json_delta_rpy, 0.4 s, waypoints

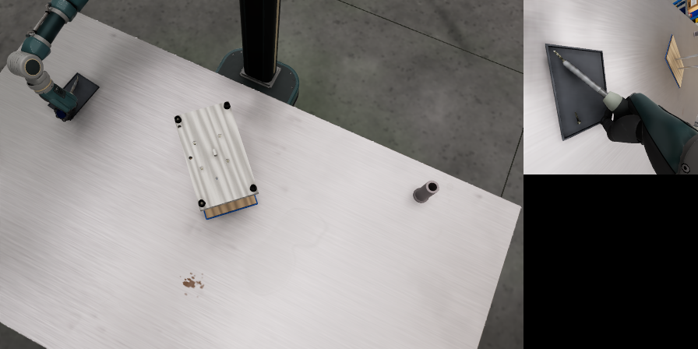R 620 -357 22, 50 -17 -85, -39 83 -40, 0, tips 35 65 102, 20 39 66, 6 37 66, -9 33 61, -22 32 59. Base. Camera 885 477 1310, -28 -13 -95, -44 90 1

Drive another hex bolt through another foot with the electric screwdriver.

{"arm": {"position": {"x": -8.6, "y": -2.4, "z": 0.6}, "rotation": {"roll": 0.2, "pitch": -0.3, "yaw": 0.7}, "thumb": {"thumb_x": -0.4, "thumb_y": 0.9, "thumb_z": -0.6}, "index": {"index_x": 0.3, "index_y": 5.1, "index_z": -9.9}, "middle": {"middle_x": -0.9, "middle_y": 8.0, "middle_z": -4.9}, "ring": {"ring_x": -1.0, "ring_y": 10.0, "ring_z": -2.0}, "little": {"little_x": -0.3, "little_y": 10.0, "little_z": -11.9}}}
